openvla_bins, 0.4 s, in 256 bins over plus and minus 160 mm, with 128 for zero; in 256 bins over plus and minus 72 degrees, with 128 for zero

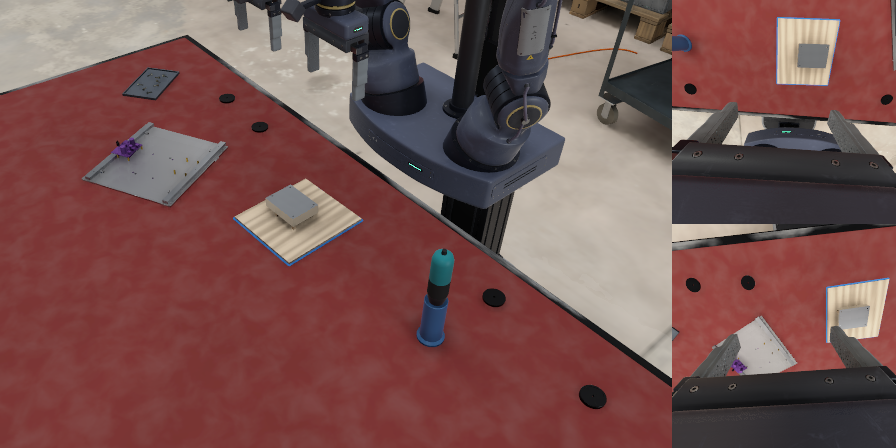R -156 -385 1284, 0 74 67, 63 52 -58, 110. L -1 -246 1068, 0 74 67, -63 -52 58, 110. Base. Camera 872, 0 -74 -67

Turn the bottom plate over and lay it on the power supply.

128 128 128 128 128 128 255 128 128 128 128 128 128 255 127 38 128
